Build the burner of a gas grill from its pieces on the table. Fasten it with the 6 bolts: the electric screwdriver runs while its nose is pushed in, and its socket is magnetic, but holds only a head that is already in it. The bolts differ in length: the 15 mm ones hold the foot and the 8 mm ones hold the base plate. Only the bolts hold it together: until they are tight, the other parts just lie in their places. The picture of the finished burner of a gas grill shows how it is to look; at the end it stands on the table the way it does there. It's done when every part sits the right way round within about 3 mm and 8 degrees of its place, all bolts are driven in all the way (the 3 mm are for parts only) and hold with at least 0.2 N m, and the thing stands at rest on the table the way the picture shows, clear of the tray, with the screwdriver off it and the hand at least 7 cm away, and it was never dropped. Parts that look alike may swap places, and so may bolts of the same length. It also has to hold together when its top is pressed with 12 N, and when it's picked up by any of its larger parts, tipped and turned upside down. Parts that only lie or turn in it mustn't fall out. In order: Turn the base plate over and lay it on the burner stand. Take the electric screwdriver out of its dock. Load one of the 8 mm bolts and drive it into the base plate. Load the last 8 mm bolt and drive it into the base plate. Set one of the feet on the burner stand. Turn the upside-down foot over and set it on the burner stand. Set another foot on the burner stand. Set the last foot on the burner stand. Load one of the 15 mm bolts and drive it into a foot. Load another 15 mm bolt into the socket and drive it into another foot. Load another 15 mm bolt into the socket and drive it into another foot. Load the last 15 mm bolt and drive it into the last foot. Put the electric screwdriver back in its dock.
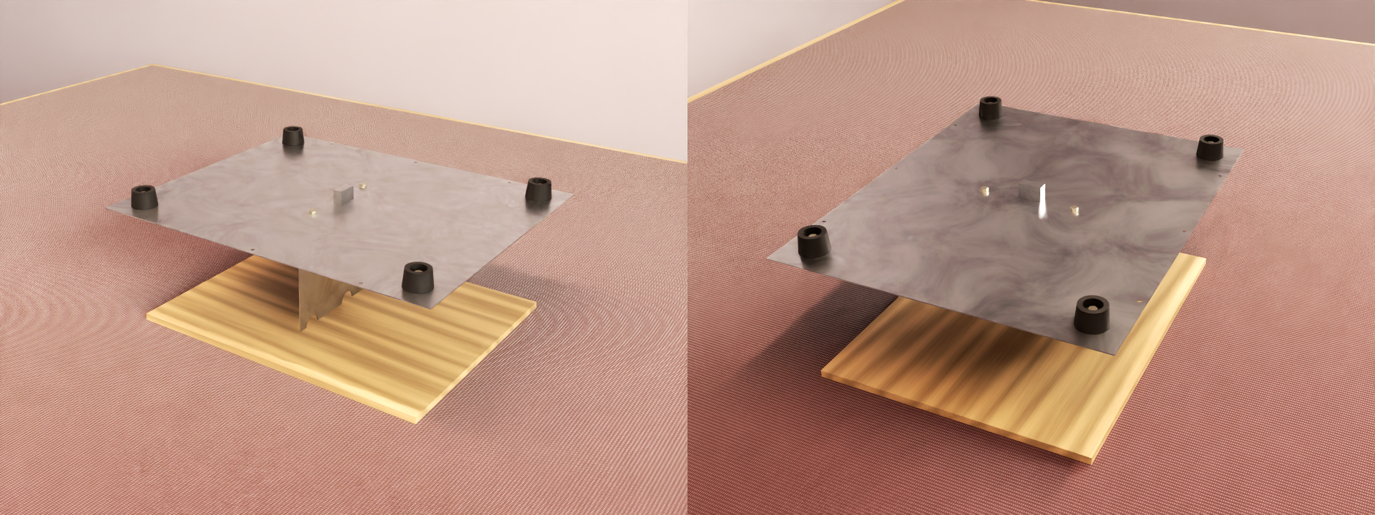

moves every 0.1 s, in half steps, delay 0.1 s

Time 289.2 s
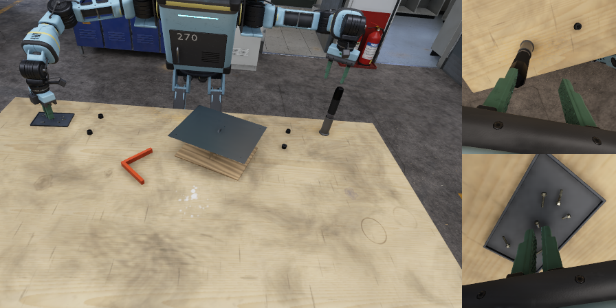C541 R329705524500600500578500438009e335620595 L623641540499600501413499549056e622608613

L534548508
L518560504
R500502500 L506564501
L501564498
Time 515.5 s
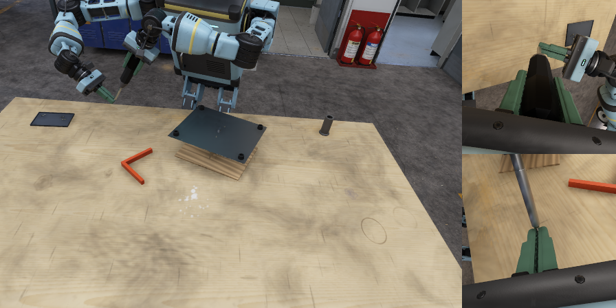C541 R401676520577560481476500403002e342621603 L423637515451586513416450521033e525604504

L498500499483532503500e496496503
L497500501483530503500
L499500502482530505500
L502502501484530506500
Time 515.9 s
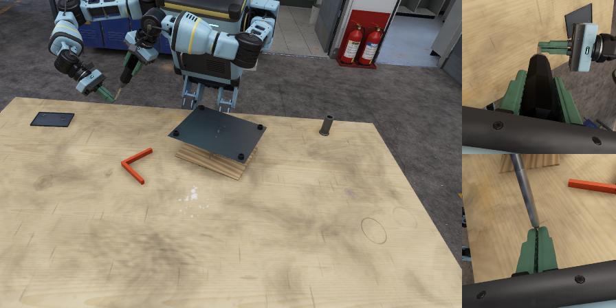C541 R401676520577560480476500403002e342620603 L422637515452587513425452546033e524604505

L500498500489520504500
hold
hold
hold
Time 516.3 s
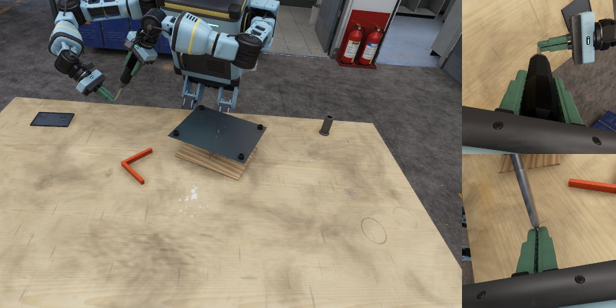C541 R401676520577560481476500403002e342620603 L422637515452587513434455560033e524605505

hold
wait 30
R502500501500500500514
R502500501500500500508
R500500500
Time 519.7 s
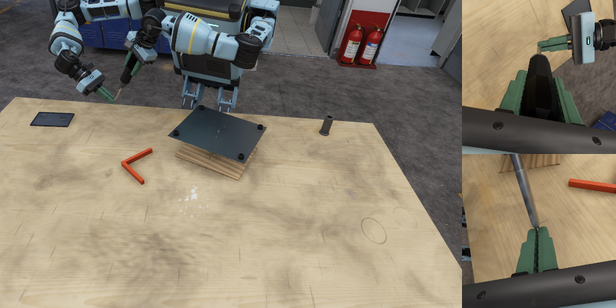C541 R401676520577560481476500403009e342620603 L422637515452587513434455560033e524605505

R496498503 L503492499
R492494503 L505488498
R482492505499498502500 L514482494500500500500
R471492506500496504500 L524476487499500497500
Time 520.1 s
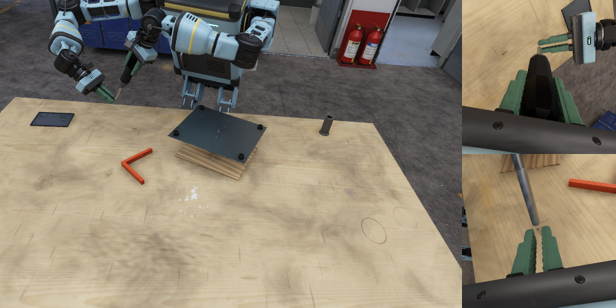C541 R400675521577560481476500403009e342620604 L423637515452587513434455560033e525604505

R456498508499492511500 L536472477497500492500
R446506509497488516500 L545472471497500488500
R439516510496482522500 L554478462496500485500
R437524511498478528500 L559482457495500482500e526470497
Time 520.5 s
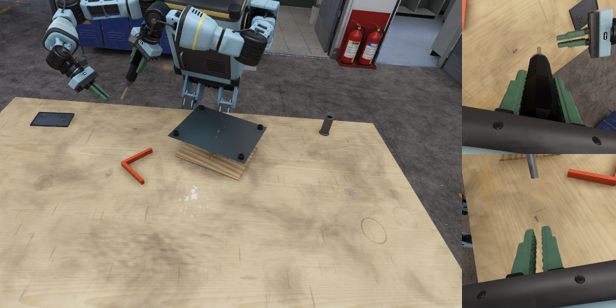C541 R392675522574566484481497402009e342619605 L430632511457590511432460561033e528601504

R437528510497478530500e500492487 L559486456496500480500
R436532509497478530500 L559486456496500480500
R434528508494476530500 L559484456494500481500
R435536511496476531500 L559494456494500479500
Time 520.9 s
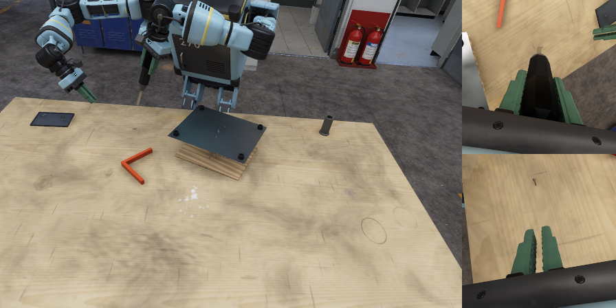C541 R378680524560579493499492400009e342617603 L443628501470595509427472562033e533595504

R434532508496478531500 L558492455494500479500
R434530508496478531500 L557492456496500480500
R434530508497478530500 L557492456495500482500
R434530508497478530500 L556494458494500481500
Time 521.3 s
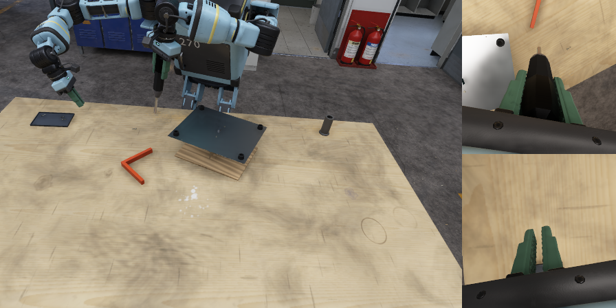C541 R363688526542591499518490402009e342617601 L455627492485599505424485563033e537592504

R434530508496476531500 L550502462495500482500e513486502
R436530509496476531500e501496498 L540508468495500487500
R436530509497478530500 L528514478497498492500
R439528506495480529500 L514512489498500495500
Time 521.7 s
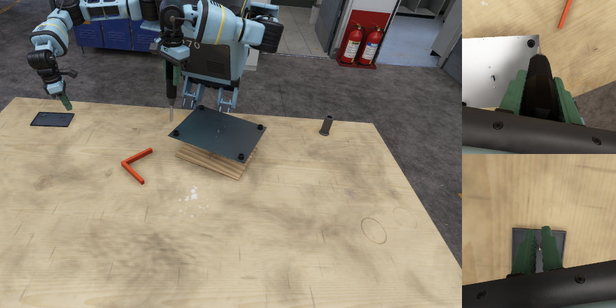C541 R347695528518598501539494408009e342617601 L467628483498600501422498563033e540589504

R451540509498482523500 L508522497
R462532504496486518500 L500508500
R476528504498492513500
R488524503
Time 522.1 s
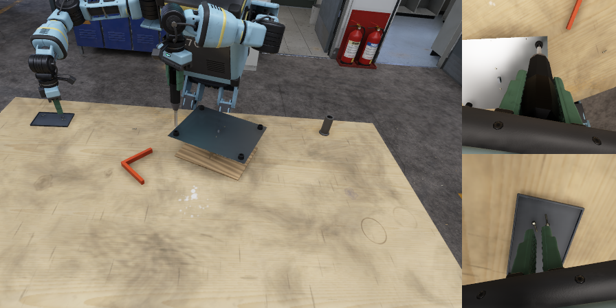C541 R337702529502600500550499414009e342619601 L468632482500600501422500563033e541591504

R496518500499500502500
R499514502
hold
hold
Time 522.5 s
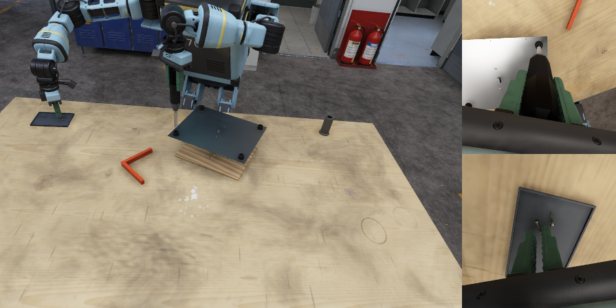C541 R336705529500600500551500414009e343620600 L468632482500600501422499563033e541591504

hold
hold
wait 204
R500496500 L500494500
R500490500 L502490501
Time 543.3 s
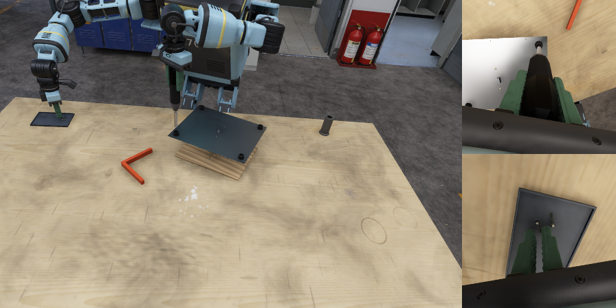C541 R336706529500600500551500414009e343620600 L468632482500600501422499563033e541591504

R510484498 L508482502
R521482497500504500500 L518478500
R542482496500508500500 L537476498
R563486495500510500500 L553478497
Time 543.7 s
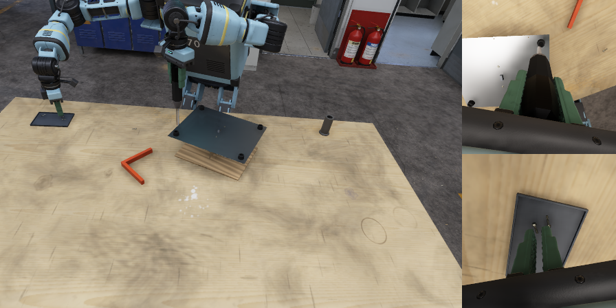C541 R340702528500600500549500413009e342619601 L471629482500600501422500563033e542589504

R580490492500512500500 L562484497
R592496489500514500500e504498478 L559492498
R597500487500514500500 L546496498
R599500488500514500500 L527496500
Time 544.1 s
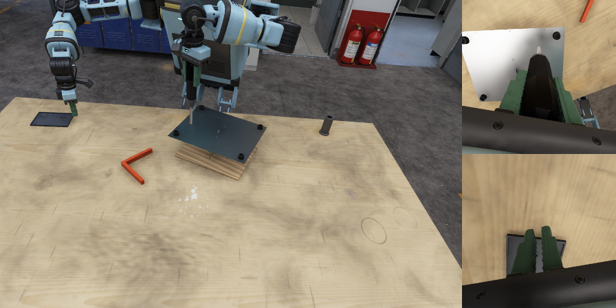C541 R357701527500600500541500409009e343619599 L483626481500600501422499563033e553589504

R598500490501516498500 L513496500
R597500487501516498500
R600500486500516500500e518508449
R600500486500516500500
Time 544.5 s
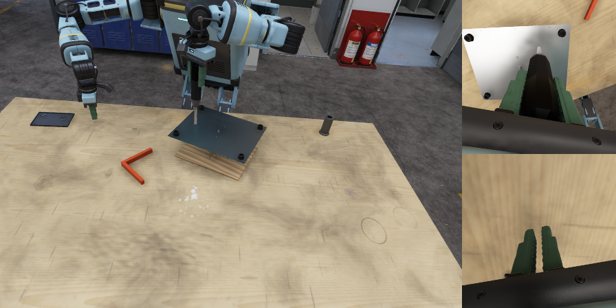C541 R379701524500600500530500405009e345621591 L486626481500600501422499563033e557590505

R599498488500516500500
R598502490500516500500
R594502490500514500500
R589504490501514498500e534512443
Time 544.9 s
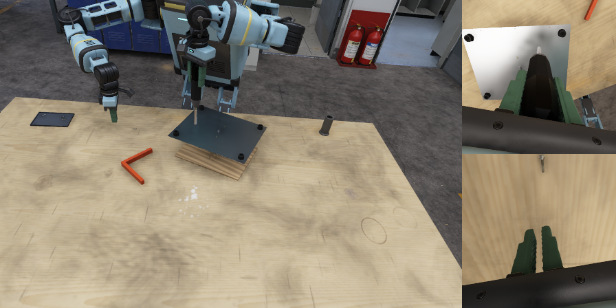C541 R400701522500600500518500402009e351624579 L486626481500600501422499563033e557590505

R575508492501512498500
R554514493498508499500
R533520496498504499500
R516522499500502500500
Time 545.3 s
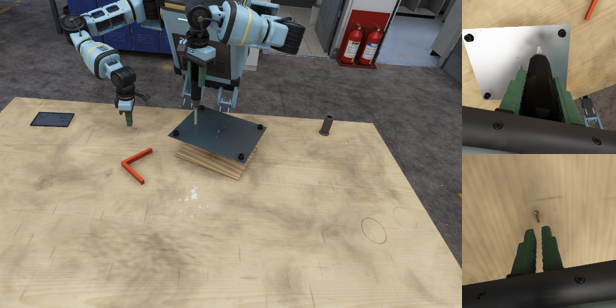C541 R415703520500600500511500401009e357627569 L486626481500600501422499563033e557590505

R504516500
R500510500
hold
R500502500
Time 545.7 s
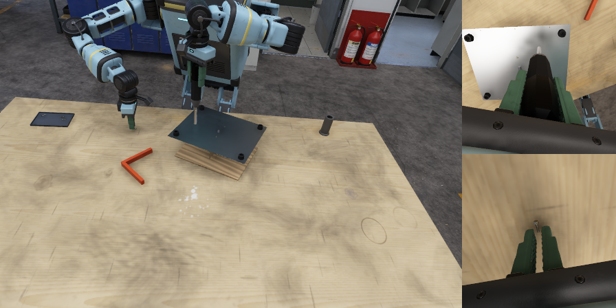C541 R416706520500600500510500401009e359629567 L486626481500600501422499563033e557590505

R500500500
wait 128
R499502502500504500500
R499502502500510500500
R499502502500510500500
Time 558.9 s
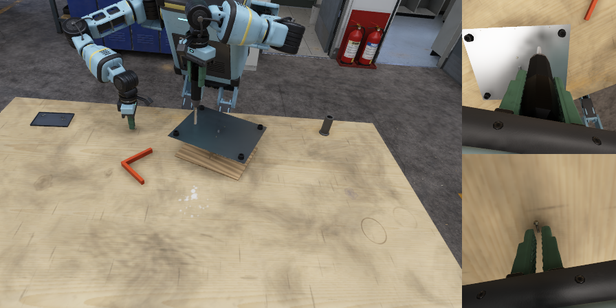C541 R416707520500600500508500400009e359629567 L486626481500600501422499563033e557590505

R499502502500508500500
R501504503
R502506501
R502508501
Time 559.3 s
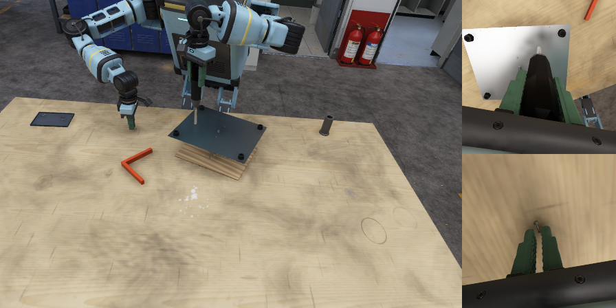C541 R416707520500600500503500400009e359630567 L486626481500600501422499563033e557590505

R500508500
R500506500
R500504500
hold
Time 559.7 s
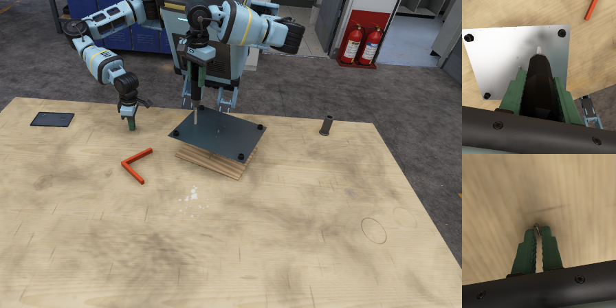C541 R416709520500600500503500400009e359630567 L486626481500600501422499563033e557590505

hold
R500500500500500500491
hold
hold
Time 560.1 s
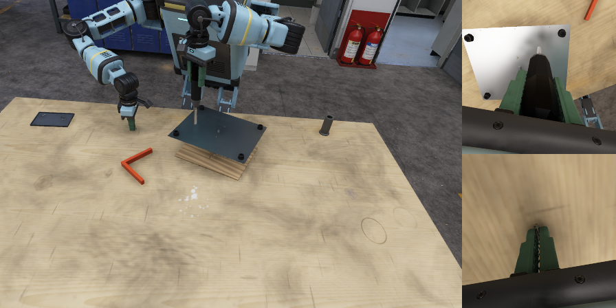C541 R416709520500600500503500400002e359631567 L486626481500600501422499563033e557590505

hold
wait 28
R500498500 L496496503
R500494500 L493496505501500503500
R500486500499500497500 L487496509502500505500
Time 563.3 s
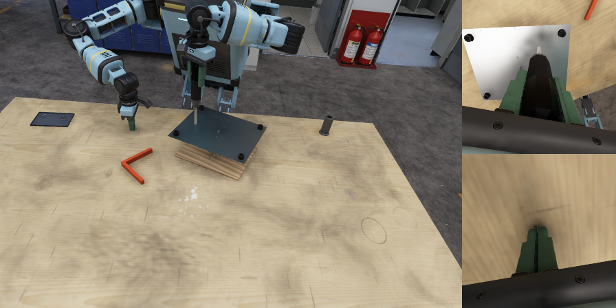C541 R416709520500600500503500400002e359630567 L485626481500600501422499563033e556590505

R501476498498502495500 L478496514502500510500
R503468495499504488500 L467496522504500515500
R506462492498506481500 L459494529505500518500
R508460493497506474500 L454494531504500520500
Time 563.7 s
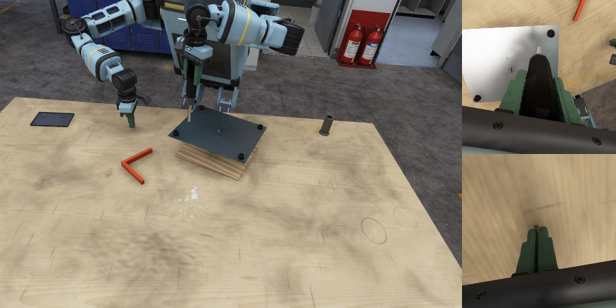C541 R416703519506600499501499400002e357628570 L480626485491600503423491563033e556591504

R510460489497508470500 L451496532506500521500
R511464487497510465500 L451498532506500521500
R511466487497510465500 L449500531506500521500e495512497
R511464487495510464500 L449502531506500521500
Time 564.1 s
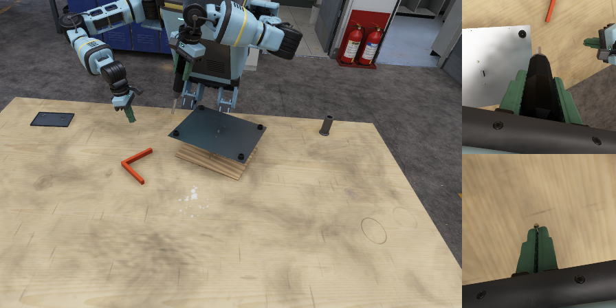C541 R418696517526597496495498400002e353627575 L471625491478597506425479562033e555594504

R511462486495510464500e483496530 L451502532506500521500
R511462486497510465500 L451502532505500522500
R512462484497510465500 L452504530506500521500
R511464486495510464500 L454506526505500518500
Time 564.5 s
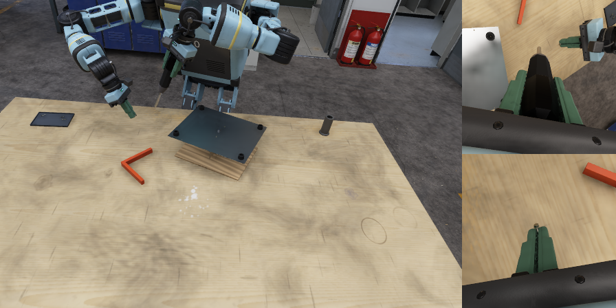C541 R421687514552585490486497401002e349627583 L458627498461592510430463561033e552599503

R511464486495510464500 L460512523504500515500
R509464486496510467500 L467516517503500512500
R508468488496508471500 L479516512e494510499
R509476491498506477500 L486512506501500503500
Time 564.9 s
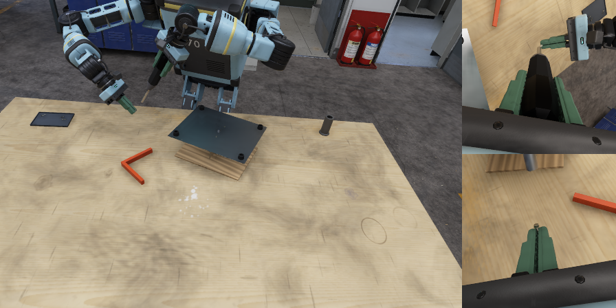C541 R423679511571569483478499402002e348630588 L450630503453587513434455560033e550603502

R505484494499504484500 L492508503
R504492497 L497506501
R503496499499500497500 L500500500
hold
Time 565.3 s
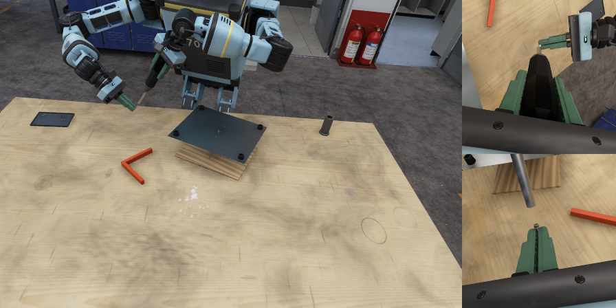C541 R424676510576562481476500403002e348631588 L448632503452587513434455560033e549604502

hold
hold
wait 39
L496502503
L491508505
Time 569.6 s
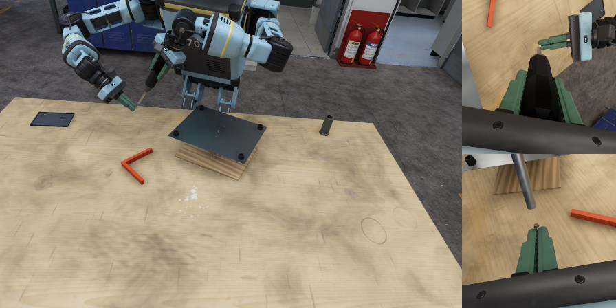C541 R424676510577561481476500403002e348631588 L448632503452587513434455560033e549604502

L489512504
L492512503
L495510502
R499498502 L495508502
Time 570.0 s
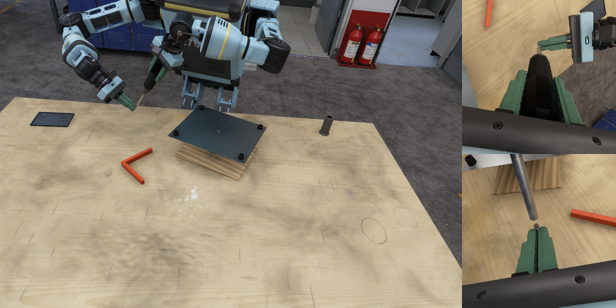C541 R424676510577561481476500403002e348631588 L446635504452587513434455560033e548605502

L495504502
L497502501
L499502502
L500502500
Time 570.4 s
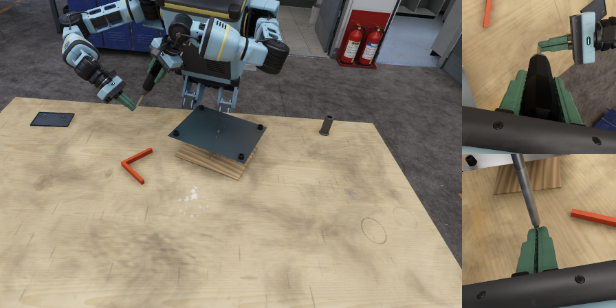C541 R424676510577561481476500403002e348631589 L445636504452587513434455560033e547606502

L500502500504492500500
L500502500512480499500
R501498498 L499502502517472497500
L499500502517468497500
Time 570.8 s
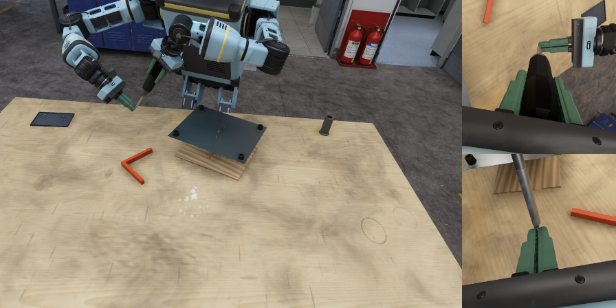C541 R424676510577562481476500403002e348631589 L446637504452587513428452551033e547606502

L499500502518468495500e500490500
L499500502518470495500
L499500502517470497500
L499500502517468497500
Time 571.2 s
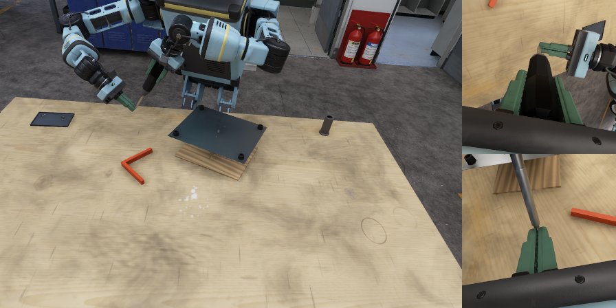C541 R424676510577562481476500403001e348631588 L446637504452587513417450526033e547605502

L500500500518468495500
L500500500518470495500
L499500502517470497500
L499502502517468497500
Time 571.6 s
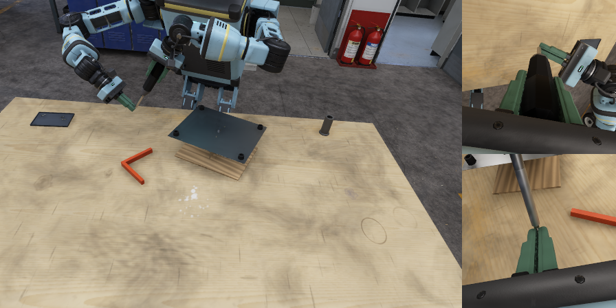C541 R424676510577562481476500403002e348631588 L446637504451586513413451496033e548605502

L499500502518468495500
L500500500518470495500e500490500
L500500500518470495500
L500500500517470497500
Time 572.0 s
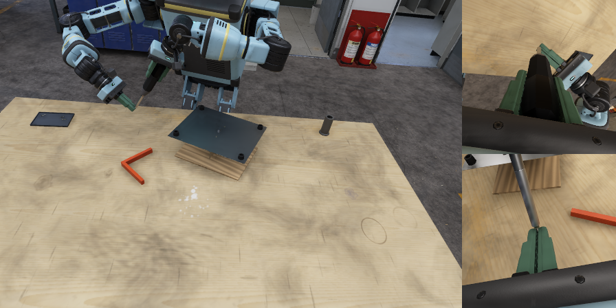C541 R424676510577562481476500403001e348631588 L446637504451586513415457469033e548603502

L499498502512478497500
L497500501505490498500
hold
hold
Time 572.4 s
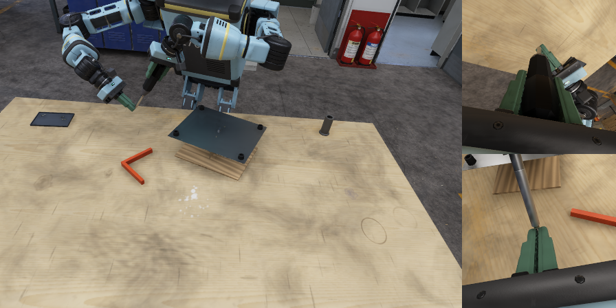C541 R424676510577562481476500403002e348631588 L446637504451586513418460458033e548603502

hold
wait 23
L500500500496506503500
L500500500489520504500
L500500500484530506500
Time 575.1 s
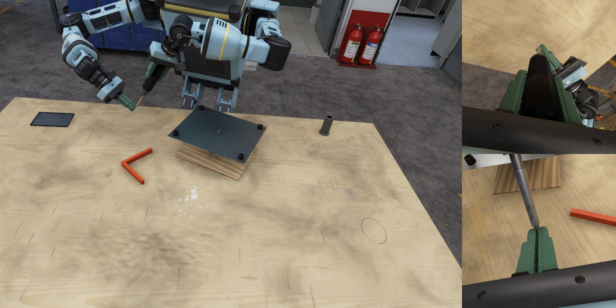C541 R424676510577562481476500403002e348631588 L446637504451586513417458462033e548603502

L497500501482532505500
L497500501482532505500
L497500501482532505500
L500500500482532505500
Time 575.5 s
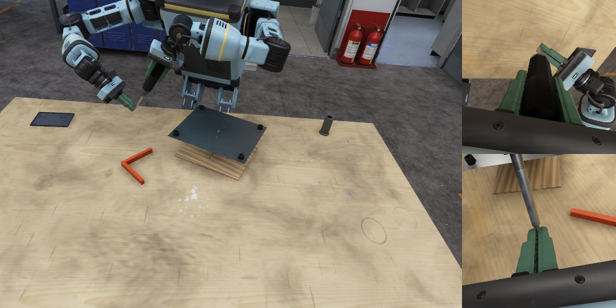C541 R424676510577562481476500403002e348631588 L446637504451586513413453488033e548604502

L500500500482532505500
L500500500482532505500e500500500
L499500502482532505500
L499500502482532505500
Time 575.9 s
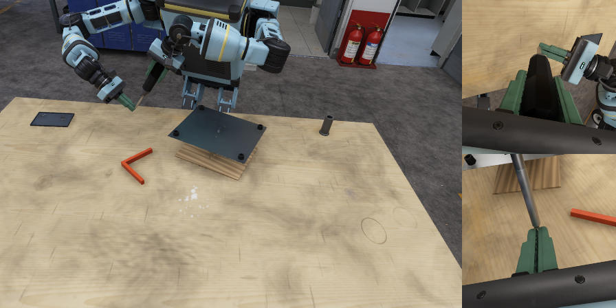C541 R424676510577561481476500403002e348631588 L446637504451586513415450518033e547605502

L499500502482532505500
L500500500485530504500
L500500500485530504500
L499500502482532505500
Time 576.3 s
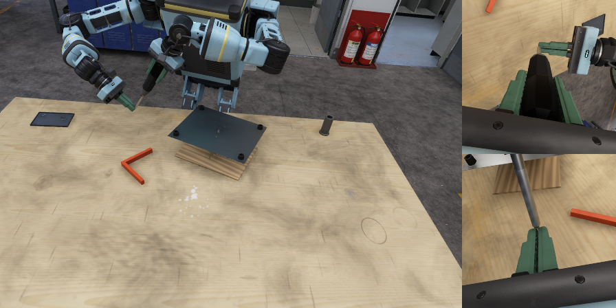C541 R424676510577561481476500403002e348631588 L446637504452587513424451543033e547606502

L499500502482532505500e497498501
L499500502488524503500
L500500500495512502500
hold
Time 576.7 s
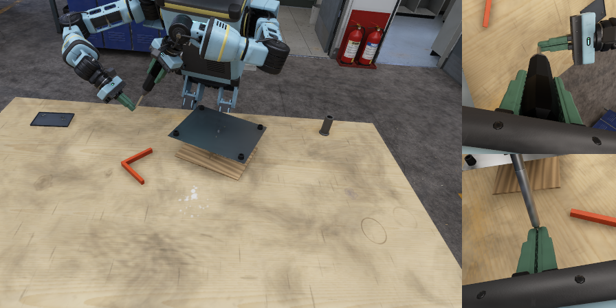C541 R424676510577561481476500403001e348631588 L445637504452587513434454560033e547606502

hold
hold
L499500502
hold
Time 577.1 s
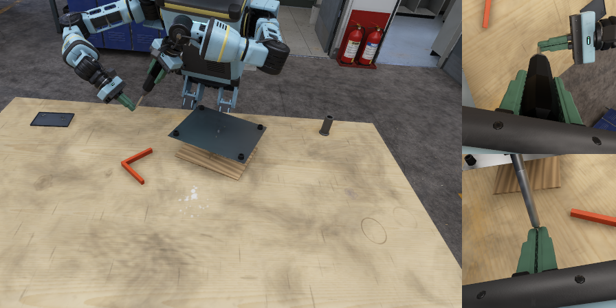C541 R424676510577561481476500403001e348631588 L445637504452587513434454560033e547606502

hold
hold
hold
hold
